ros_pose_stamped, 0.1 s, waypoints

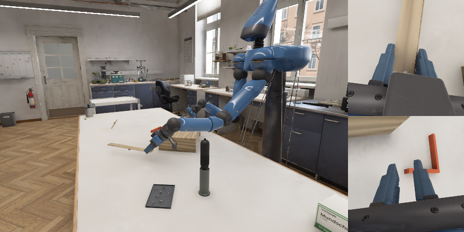R 574 -81 88, 78 26 -57, 63 -31 71, 26. L 762 424 58, 65 -27 -71, -39 -92 0, 36. Base. Camera 593 1497 501, 2 -97 -23, -100 -2 -2
right_pose: {position: {x: 0.5741, y: -0.0814, z: 0.0878}, orientation: {x: 0.684, y: 0.564, z: 0.431, w: 0.166}}
right_gripper: {position: 0.0256}
left_pose: {position: {x: 0.7623, y: 0.4238, z: 0.0584}, orientation: {x: 0.906, y: -0.185, z: 0.373, w: 0.075}}
left_gripper: {position: 0.0358}
base: {forward: 0.0000, left: 0.0000, turn_left: 0.000}

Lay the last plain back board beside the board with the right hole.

left_pose: {position: {x: 0.7626, y: 0.4237, z: 0.0674}, orientation: {x: 0.906, y: -0.182, z: 0.374, w: 0.077}}
left_gripper: {position: 0.0000}
base: {forward: -0.0001, left: 0.0002, turn_left: 0.000}
